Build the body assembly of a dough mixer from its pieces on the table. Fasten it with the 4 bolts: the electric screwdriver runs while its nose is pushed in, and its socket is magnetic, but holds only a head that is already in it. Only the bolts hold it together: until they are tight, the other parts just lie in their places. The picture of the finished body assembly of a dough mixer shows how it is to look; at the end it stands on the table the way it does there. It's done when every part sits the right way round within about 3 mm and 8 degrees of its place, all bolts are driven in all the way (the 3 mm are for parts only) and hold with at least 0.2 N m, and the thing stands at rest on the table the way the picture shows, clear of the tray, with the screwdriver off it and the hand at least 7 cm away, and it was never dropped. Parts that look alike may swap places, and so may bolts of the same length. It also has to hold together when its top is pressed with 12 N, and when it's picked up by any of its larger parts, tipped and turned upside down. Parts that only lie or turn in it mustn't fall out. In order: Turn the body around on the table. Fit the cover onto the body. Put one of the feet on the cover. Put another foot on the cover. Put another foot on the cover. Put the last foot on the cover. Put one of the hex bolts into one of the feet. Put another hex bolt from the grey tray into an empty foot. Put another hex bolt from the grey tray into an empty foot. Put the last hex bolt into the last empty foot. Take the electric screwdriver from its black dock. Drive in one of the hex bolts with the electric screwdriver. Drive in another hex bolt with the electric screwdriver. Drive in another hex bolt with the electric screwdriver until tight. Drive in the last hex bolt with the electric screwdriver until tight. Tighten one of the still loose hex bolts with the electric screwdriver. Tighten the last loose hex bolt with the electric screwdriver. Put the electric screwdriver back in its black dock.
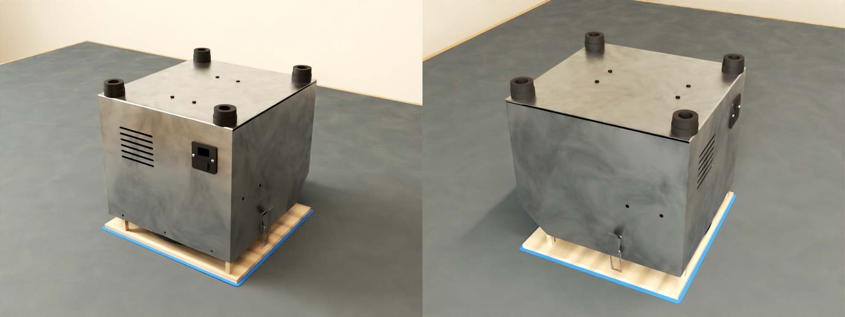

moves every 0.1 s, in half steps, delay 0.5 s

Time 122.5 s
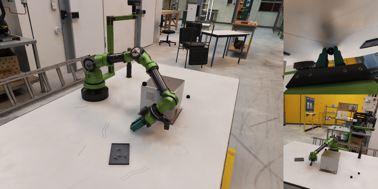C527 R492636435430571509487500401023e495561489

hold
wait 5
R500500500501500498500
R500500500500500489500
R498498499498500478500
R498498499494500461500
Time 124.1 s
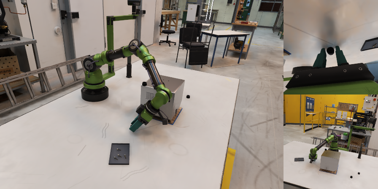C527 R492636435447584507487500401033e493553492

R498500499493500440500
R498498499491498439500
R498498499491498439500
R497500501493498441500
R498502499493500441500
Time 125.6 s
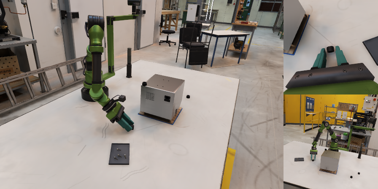C527 R490636435570571491487500401033e446525473

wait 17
R503502499500500500494
hold
hold
hold
R500500500500500500494
hold
R500500500500500500494
hold
R500500500500500500494
hold
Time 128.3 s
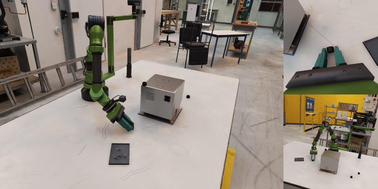C527 R491636435570571491487500401027e446525472

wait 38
R500498500
R500490500
R502478501506502500500
R506464502517508500500
R513452505531516503500
R524444509543522506500
R532440512553528508500
R539442515557532509500
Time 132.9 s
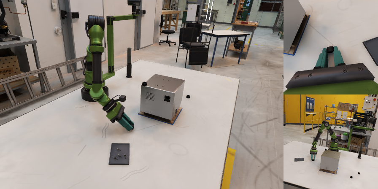C527 R491635435570571491487500401022e446524473

R543444517557534513500
R545446517558534516500
R546446515556534517500
R547448516554534521500
R547448518553534523500
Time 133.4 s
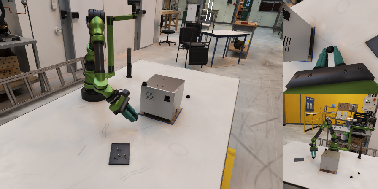C527 R495622437567574503471529409022e445518482

R547448518553536525500
R549448519551536528500
R550450519551534530500
R552450522548534531500
R550450521546536535500
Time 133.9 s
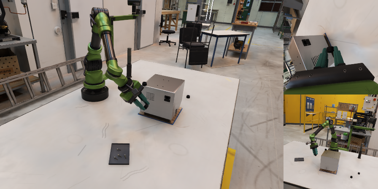C527 R507608441559578523441560446022e448517486

R550450521546534537500
R552452522543534538500
R552456522541532539500
R550466521538530540500
R540478518532524534500
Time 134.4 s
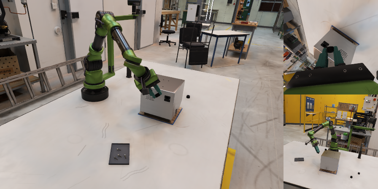C527 R522592447547577543414552502022e456522483

R527492515521516523500
R514500508512510513500
hold
hold
R500500500
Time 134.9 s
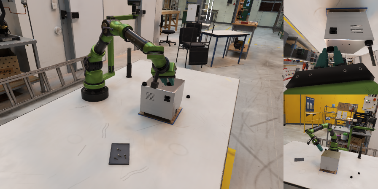C527 R534582452536573558409515538022e463529477

hold
hold
hold
hold
hold
hold
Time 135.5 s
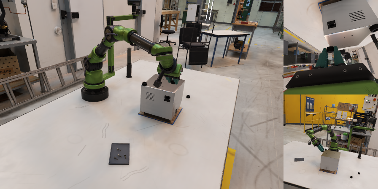C527 R538581454533570563411500546022e466534474

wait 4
R500506500
R500512500
R500524500
R498532499
R498534499
R498530499
R500524500
R500516500
R501510498
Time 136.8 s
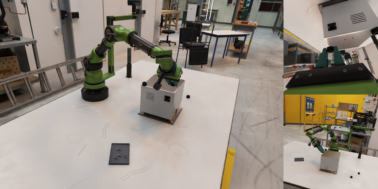C527 R538586454533570563411500546022e467534474

R500508500
hold
hold
hold
hold
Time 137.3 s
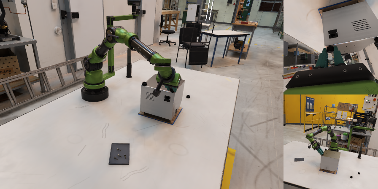C527 R537591454533570563411500546022e468535474

R500500500500500500514
R500500500500500500510
hold
hold
hold
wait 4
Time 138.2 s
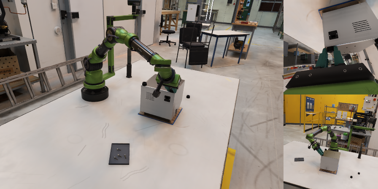C527 R537592454533570563411500546031e468535474

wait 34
R500494500
R500488500
R503476503497500501500
R505462508494498500500
R516456525485494501500
R525460546476488501505
R537472566469484503500
R544488579466484504500
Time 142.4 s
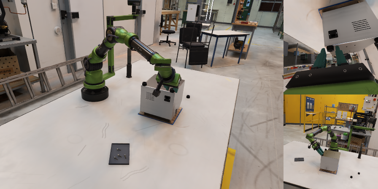C527 R537591454533570563411500546032e468535474

R548500587466482504500
R547508589468482505500
R547516589470482506500
R549522590472484506500
R548528587476486506503
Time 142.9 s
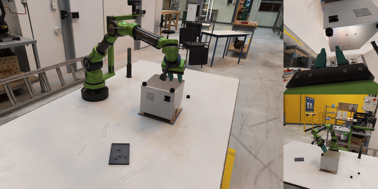C527 R544581465526582550407507536037e470527488

R549534585478486507500e537522542
R547542583478486507500
R545548584481486505500
R542554580483488506503
R540558575484490507496
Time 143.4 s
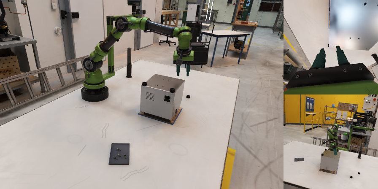C527 R556584487516594531403510520037e476527502

R537566570485490505500
R536572563488490504500
R532578555490492505500
R525580546492494503500
R517574534493496502500
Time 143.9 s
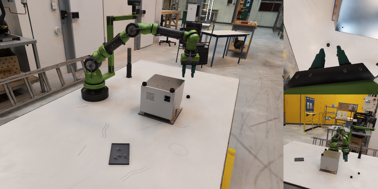C527 R568596509507599514400506506040e487536514

R511564521496496500500
R506548511497498501500
R504530506
R501514503
hold
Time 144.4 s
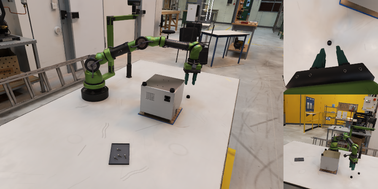C527 R577617526501600502400501497036e499557525

R501500498
hold
hold
hold
hold
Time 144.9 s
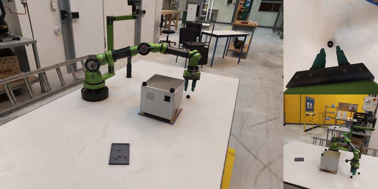C527 R578627529500600500400500496036e501561527

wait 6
R499508502
R499518502500498500503
R499530502
R499540502500500500495
R501540503500500500494
R502534501
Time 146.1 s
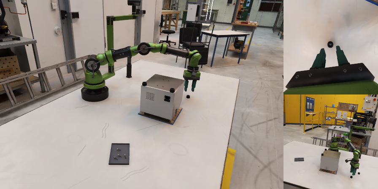C527 R578627529500600500400500496036e501561527

R502524501
R500514500
hold
R500502500
R499500502500500500494
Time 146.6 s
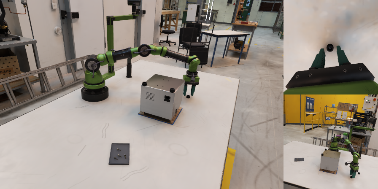C527 R578636529500600500400500495039e502564527

hold
R500500500
hold
R500500500500502500494
hold
R500500500500500500494
hold
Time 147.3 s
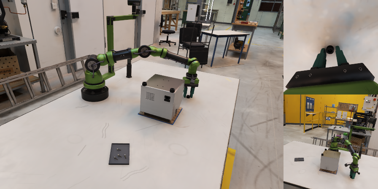C527 R578638529500600500400500495033e502566528

hold
hold
hold
hold
hold
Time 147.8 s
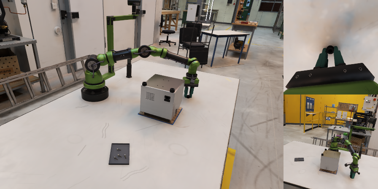C527 R578638529500600500400500496023e502566528

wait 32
R500496500
R500488500
R496470499
R491450496500498500500
R479430488500496500500
R468420477500492500500
R464416465500490500500
R463420458499488502500
R462422449499484502500
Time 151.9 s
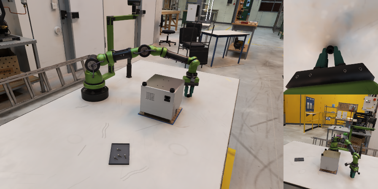C527 R578634529500600500400500495023e501561528

R463424445499482502500
R465424441500478500500
R465426440500476500500e467456464
R467426436499472502500
R469428435499470502500
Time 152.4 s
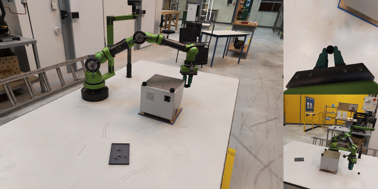C527 R569613521500600500401500487023e491541525

R470438439500470500500
R473450442500472500500
R480468458500478500500
R487486473500486500500
R494496487500492500500
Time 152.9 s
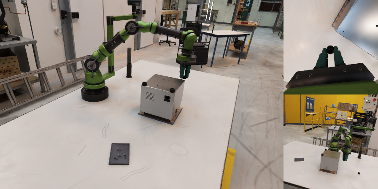C527 R560592504500600500407500464023e483530517

hold
R500500500
hold
hold
hold
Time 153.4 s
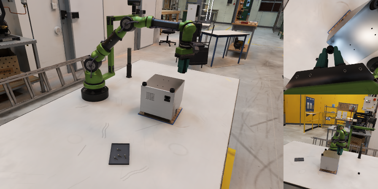C527 R555583493500600500415501447023e479527513

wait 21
R500506500
R501516498
R501528498
R501536498
R501534498
R503526499
R502516501
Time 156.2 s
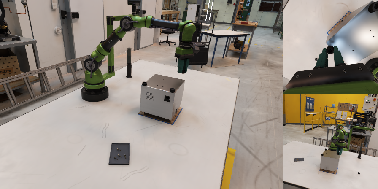C527 R555584493500600500416500446023e479527512

R500508500
R500504500
hold
hold
hold
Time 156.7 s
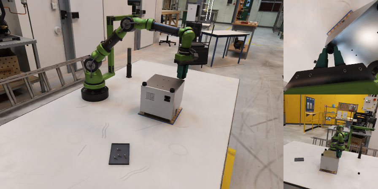C527 R555591492500600500416500446023e480528513

hold
hold
R499500502
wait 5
R500500500500500500515
R500500500500500500509
hold
hold
hold
hold
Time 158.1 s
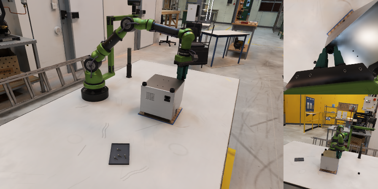C527 R555593493500600500416500446023e480528513

hold
hold
hold
hold
hold
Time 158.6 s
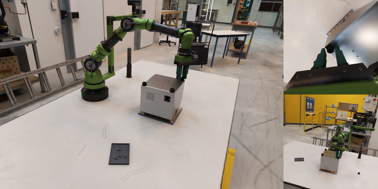C527 R555593493500600500416500446032e480528513

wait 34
R500498500
R500492500
R499482502
R500466506500494496500
R501458520501486492505
R500468545502474484500
R497490569503462475503
R494518588501456470500
R493540596497452469500
R493556596495452468500
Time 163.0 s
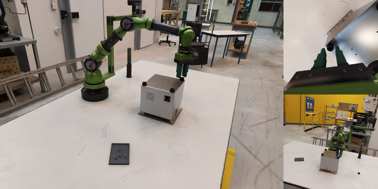C527 R555587494502600500418502443032e477526514

R495562590493454467500e462482532
R497564587491456467500e473490541
R497564585490458466500e484496541
R500568584488458465500e497504535
R503570581485460466504
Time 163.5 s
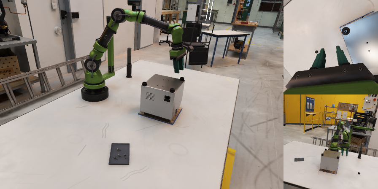C527 R554590514525597505447518417035e463516520

R505568571483466468500
R509566561484470470500
R513562554483472472500e557530468
R519556546484476475497
R517540532488482480500e553534467
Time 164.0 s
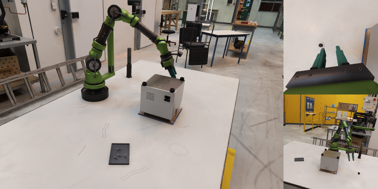C527 R553606536548587511486520403035e459515529

R514522520496488488500
R508508507
hold
R502500501500500500500
hold
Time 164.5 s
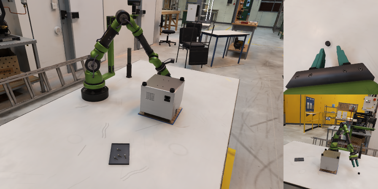C527 R555624552566574514517504401039e472521526

hold
hold
hold
hold
hold
hold
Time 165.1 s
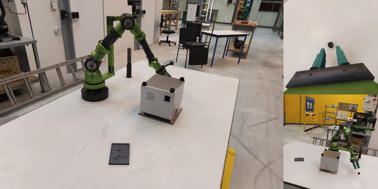C527 R557627554569571516522501402036e476525522

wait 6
R503504499
R508510501e513510494
R516516504
R523522507e527524496
R526524510498500499503
R525524507
R521520506500500500496
R516516502
R512512502
R507508503
